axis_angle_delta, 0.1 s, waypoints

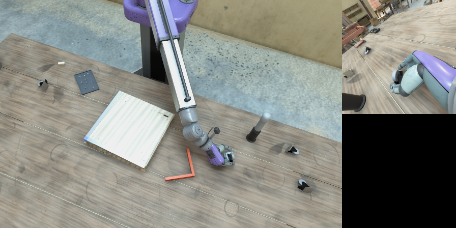R 608 634 38, -52 66 -53, 85 47 -24, 25, tips 15 17 122, 16 78 123, 6 36 86, -9 31 78, -18 32 70. Base. Camera 1148 484 1107, -51 -14 -85, -35 93 5

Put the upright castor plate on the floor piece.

position: 0.1 -0.1 0.2; gripper: 2.5; thumb: 0.0 0.0 0.0; index: 0.0 0.0 0.0; middle: 0.0 0.0 0.0; ring: 0.0 0.0 -0.2; little: 0.0 0.0 0.1
base: 0.0 0.0 0.0
